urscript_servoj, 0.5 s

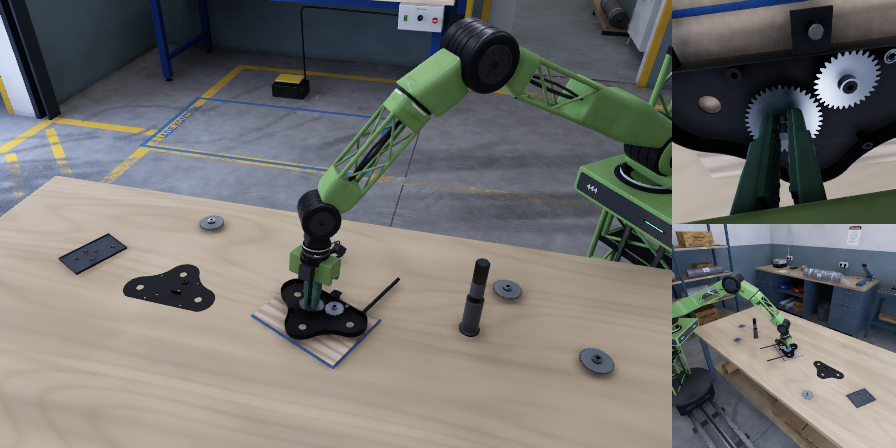R joints 5 60 78 12 35 -49, 1055 -64 20, 15 11 -98, -57 82 1, 9. Torso joints 640. Base. Camera 1398 792 923, -35 -73 -59, -90 43 0
servoj([0.0933, 1.0458, 1.3567, 0.2083, 0.6157, -0.8610])
rq_move(233)
set_torso([0.640])
set_base([0.000, 0.000, 0.0000])

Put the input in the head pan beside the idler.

servoj([0.0916, 1.0459, 1.3681, 0.2119, 0.6039, -0.8635])
rq_move(255)
